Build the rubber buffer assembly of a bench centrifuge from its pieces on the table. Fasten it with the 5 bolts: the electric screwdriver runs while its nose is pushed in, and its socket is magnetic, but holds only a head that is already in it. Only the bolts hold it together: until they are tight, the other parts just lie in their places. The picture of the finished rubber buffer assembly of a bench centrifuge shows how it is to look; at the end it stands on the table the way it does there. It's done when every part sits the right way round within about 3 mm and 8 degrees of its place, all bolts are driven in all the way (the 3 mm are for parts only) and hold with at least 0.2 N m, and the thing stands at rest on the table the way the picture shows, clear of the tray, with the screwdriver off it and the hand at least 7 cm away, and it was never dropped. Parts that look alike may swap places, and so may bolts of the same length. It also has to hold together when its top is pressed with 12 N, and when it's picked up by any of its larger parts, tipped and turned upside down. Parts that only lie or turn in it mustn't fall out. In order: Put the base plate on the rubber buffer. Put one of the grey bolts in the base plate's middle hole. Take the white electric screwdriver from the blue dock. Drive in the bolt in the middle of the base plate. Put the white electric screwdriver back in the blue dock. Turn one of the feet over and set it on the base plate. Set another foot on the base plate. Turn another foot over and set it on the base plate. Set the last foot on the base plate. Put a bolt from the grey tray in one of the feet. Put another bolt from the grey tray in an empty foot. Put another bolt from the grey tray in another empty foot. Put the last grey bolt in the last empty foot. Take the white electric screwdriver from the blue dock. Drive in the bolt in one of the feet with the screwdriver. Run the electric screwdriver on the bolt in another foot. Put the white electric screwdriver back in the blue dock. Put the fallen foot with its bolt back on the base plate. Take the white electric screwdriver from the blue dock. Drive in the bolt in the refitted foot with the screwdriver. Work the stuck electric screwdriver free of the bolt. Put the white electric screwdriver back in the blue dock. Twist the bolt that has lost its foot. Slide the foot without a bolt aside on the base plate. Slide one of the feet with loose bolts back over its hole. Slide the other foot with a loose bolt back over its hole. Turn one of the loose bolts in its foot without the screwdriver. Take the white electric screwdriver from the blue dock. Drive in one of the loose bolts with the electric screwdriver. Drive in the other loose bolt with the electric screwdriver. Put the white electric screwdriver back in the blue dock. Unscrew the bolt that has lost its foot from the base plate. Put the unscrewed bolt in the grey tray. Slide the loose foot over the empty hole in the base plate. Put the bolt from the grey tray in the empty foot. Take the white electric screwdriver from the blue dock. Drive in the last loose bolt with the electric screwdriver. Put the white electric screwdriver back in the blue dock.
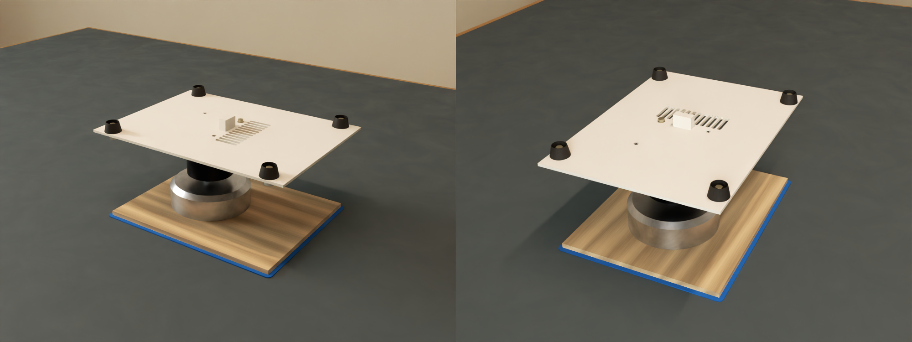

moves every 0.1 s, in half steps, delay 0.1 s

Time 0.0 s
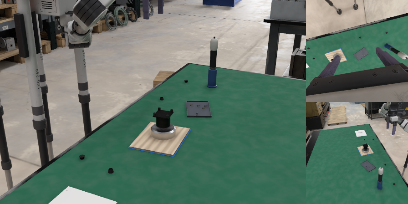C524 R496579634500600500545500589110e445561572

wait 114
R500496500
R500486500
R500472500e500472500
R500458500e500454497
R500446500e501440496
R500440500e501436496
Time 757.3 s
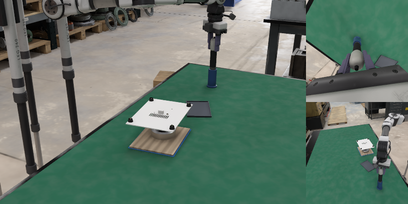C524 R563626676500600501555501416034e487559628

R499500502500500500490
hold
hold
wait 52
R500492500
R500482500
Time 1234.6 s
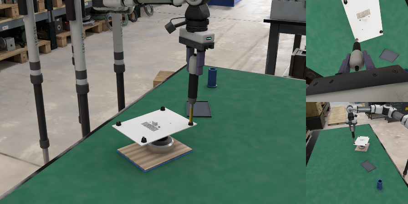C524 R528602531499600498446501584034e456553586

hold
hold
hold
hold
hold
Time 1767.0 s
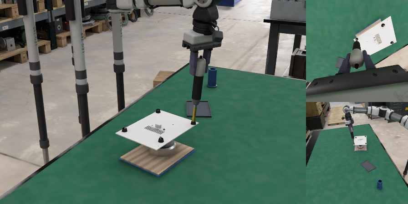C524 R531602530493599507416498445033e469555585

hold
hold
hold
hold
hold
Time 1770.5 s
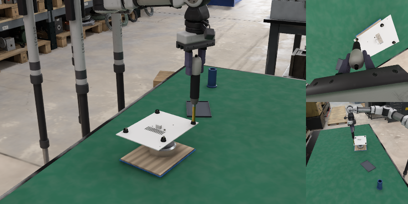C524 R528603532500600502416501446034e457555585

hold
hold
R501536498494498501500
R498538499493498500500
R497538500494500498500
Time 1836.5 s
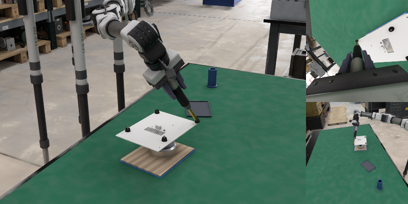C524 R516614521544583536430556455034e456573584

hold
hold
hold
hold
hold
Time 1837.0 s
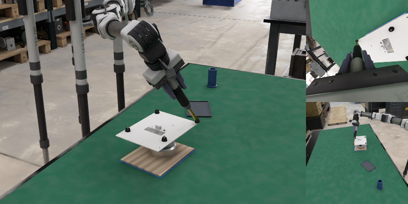C524 R516614521544583536430556455034e457573584

hold
hold
hold
hold
hold
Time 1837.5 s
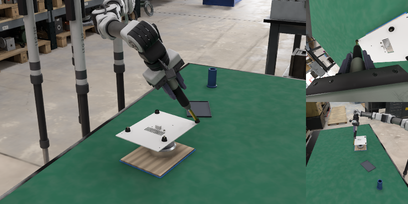C524 R516614521544583536430556455034e456573584

hold
hold
hold
hold
hold
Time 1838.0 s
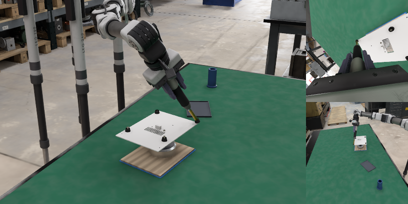C524 R516614521544583536430556455034e456573584

hold
hold
hold
hold
hold
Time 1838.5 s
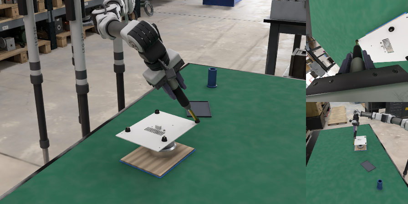C524 R516614521544583536430556455034e456573584

hold
hold
hold
hold
hold
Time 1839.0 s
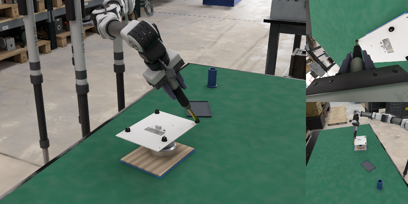C524 R516614521544583536430556455034e456573584

hold
hold
hold
hold
hold
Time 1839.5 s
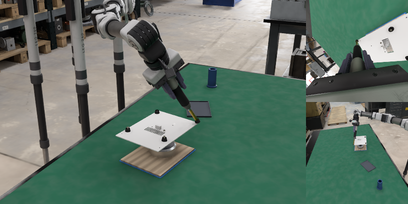C524 R516614521544583535430556455034e456573584

hold
hold
hold
hold
hold
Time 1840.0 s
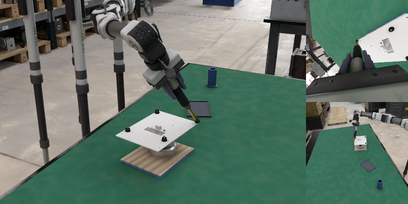C524 R516614521544583536430556455034e457573584

hold
hold
hold
hold
hold
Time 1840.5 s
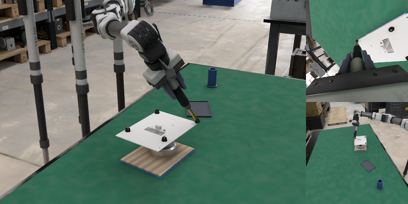C524 R516614521544583536430556455034e456573584

hold
hold
hold
hold
hold
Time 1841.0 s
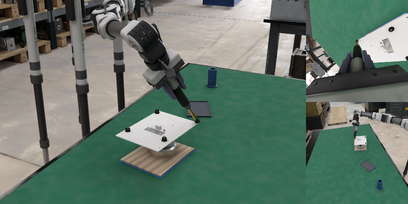C524 R516614521544583535430556455034e456573584

hold
R498514493
R496510492
R494508491
R492506491
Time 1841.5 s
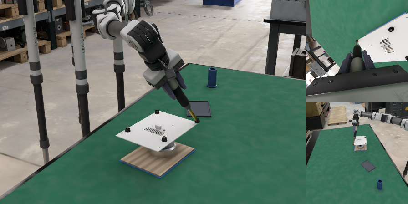C524 R516614521544583536430556455034e457572584

R492506491
R492504491
R493504492
hold
hold
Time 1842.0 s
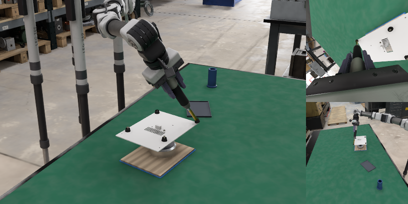C524 R515613521543583536430556455034e457572584

hold
hold
hold
hold
hold
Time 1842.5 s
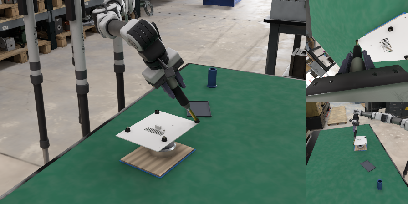C524 R515613521543583536430556455034e457572584

hold
hold
hold
hold
hold
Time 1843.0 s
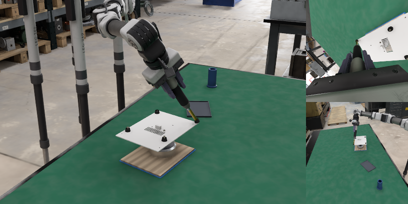C524 R515613521543583536430556455034e457572584

hold
hold
hold
hold
hold
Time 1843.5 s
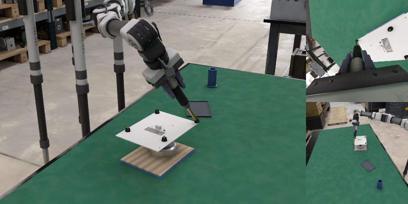C524 R515613521543583536430556455034e457572584

hold
hold
hold
hold
hold
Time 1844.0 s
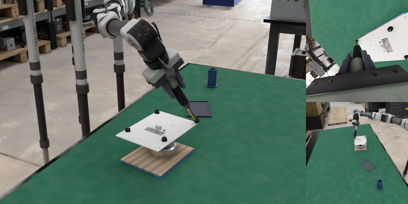C524 R515613521543583536430556455034e457572584

hold
hold
hold
hold
hold
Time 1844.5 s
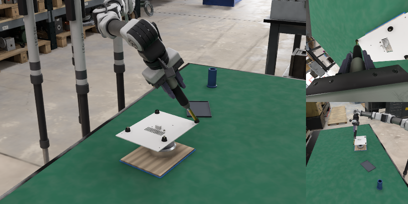C524 R515613521543583536430556455034e457572584

hold
hold
hold
hold
hold
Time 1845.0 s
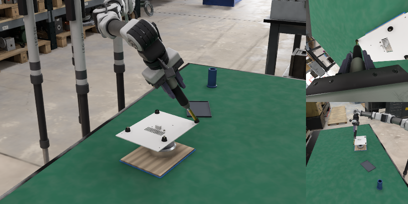C524 R515613521543583536430556455034e457572584

hold
hold
hold
hold
hold
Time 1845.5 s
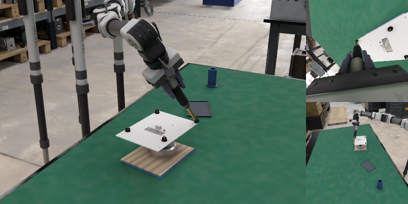C524 R515613521543583536430556455034e457572584

hold
hold
hold
hold
hold
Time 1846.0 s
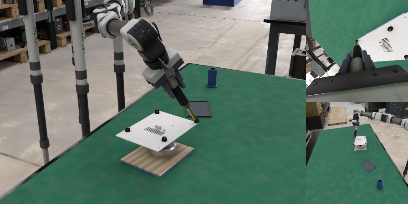C524 R515613521543583536430556455034e457572584

hold
hold
hold
hold
hold
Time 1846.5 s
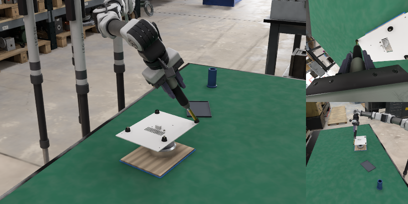C524 R515613521543583536430556455034e457572584

hold
hold
hold
hold
hold
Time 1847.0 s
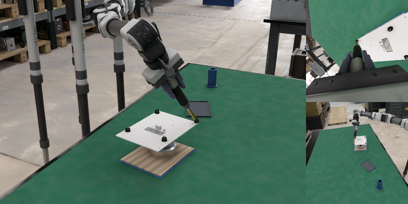C524 R515613521543583536430556455034e457572584

hold
hold
hold
hold
hold
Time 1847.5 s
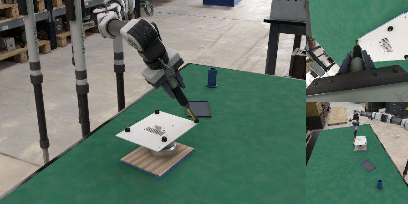C524 R515613521543583536430556455034e457572584

hold
hold
hold
hold
hold
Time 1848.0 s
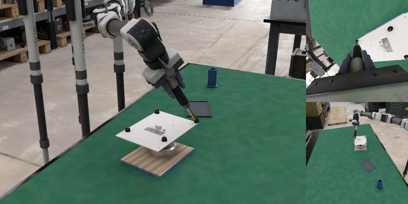C524 R515613521543583536430556455034e457572584

hold
hold
R496504492
R498502496
R498500499
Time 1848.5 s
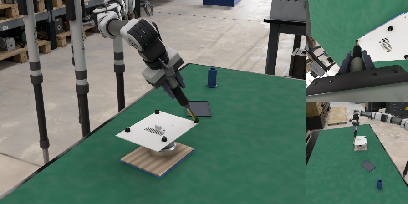C524 R515613521543583536430555455034e457572584

R498498499
R498498496
R498496496
R495494494
R490492490
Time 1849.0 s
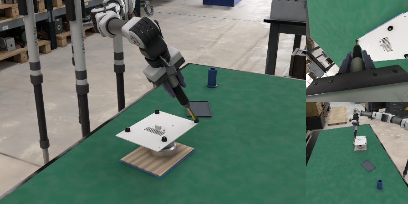C524 R515613521541584534429553454034e455571584

R487494488
R487496490
R487496490
R484498491
R483498492
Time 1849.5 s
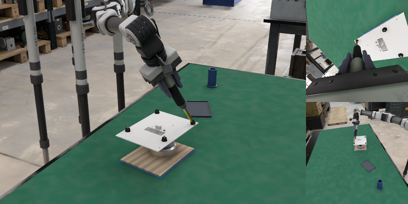C524 R512612518540585533428552454034e457570584

R483500492
R486498495
R491498496
hold
hold
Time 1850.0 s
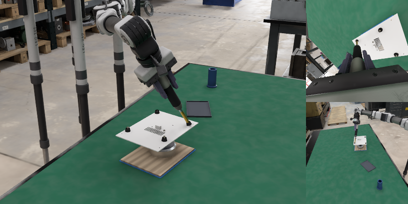C524 R509612517540585533428552454034e458569584

hold
hold
hold
hold
hold
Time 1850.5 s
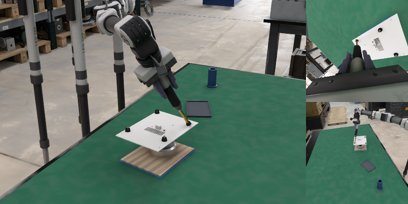C524 R509612517540585533428552454034e458569584

hold
hold
hold
hold
hold
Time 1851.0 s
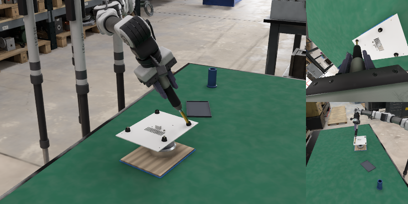C524 R509612517540585533428552454034e458569584

hold
hold
hold
hold
hold
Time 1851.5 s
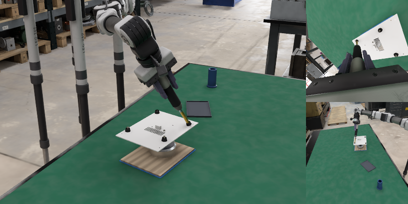C524 R509612517540585533428552454034e458569584

hold
hold
hold
hold
hold
hold
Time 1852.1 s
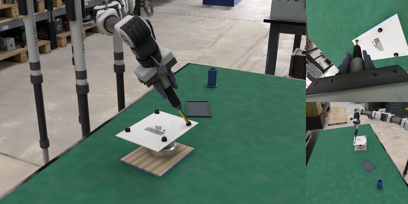C524 R509612517540585533428552454034e458569584

hold
hold
hold
hold
hold
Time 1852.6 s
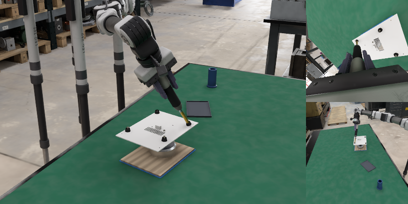C524 R509612517540585533428552454034e458569584

hold
hold
hold
hold
hold
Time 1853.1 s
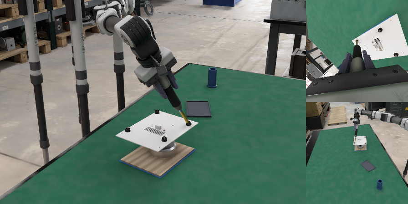C524 R509612517540585533428552454034e458569584

hold
hold
hold
hold
hold
hold
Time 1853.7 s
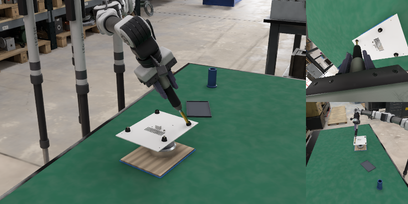C524 R509612517540585533428552454034e458569584

hold
hold
hold
hold
hold
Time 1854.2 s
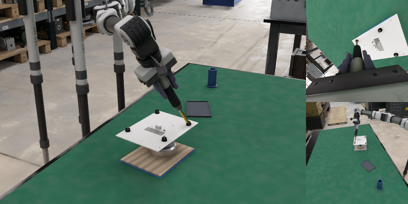C524 R509612517540585533428552454034e458569584

hold
hold
hold
hold
hold
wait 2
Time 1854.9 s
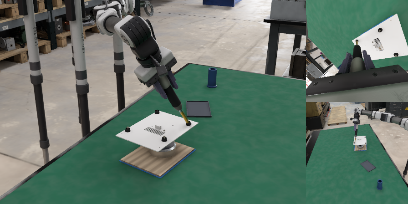C524 R509612517540585533428552454034e458569584

hold
hold
hold
hold
hold
hold
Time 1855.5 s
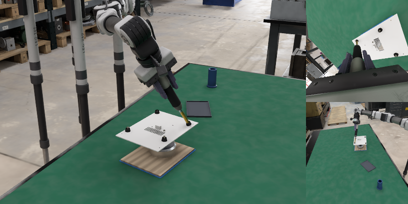C524 R509612517540585533428552454034e458569584

hold
hold
hold
hold
hold
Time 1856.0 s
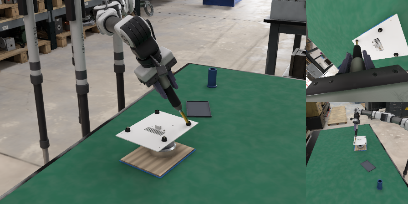C524 R509612517540585533428552454034e458569584

hold
hold
R502496501499500502500
R502494504498500503500
R504492505496500505500
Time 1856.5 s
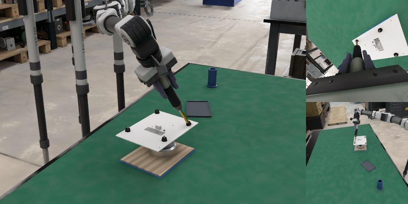C524 R510612517539586532427550453034e457569584

R505492506495500506500
R506492505495500506500
R506492505495500506500
R505492506496500505500
R505492506495500506500
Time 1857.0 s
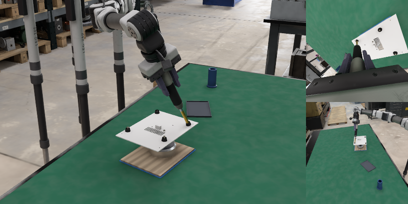C524 R511611518534590528425544451034e454568584

R504492508495500506500
R505492506495500506500
R505492506496500505500
R508492506496500505500
R507492508495500506500
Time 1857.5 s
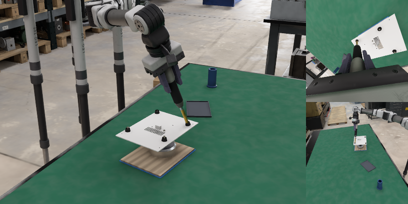C524 R513609520530592524422538450034e452566584

R505494506495500506500
R506492505495500506500
R506492505495502506500
R508492506495502506500
R505494506495500506500
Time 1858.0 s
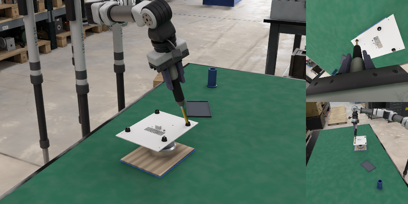C524 R514608521524595520420531449034e450564585

R506492505495500506500
R506492505495500506500
R506494505495500506500
R507494508495500506500
R507494508495500506500
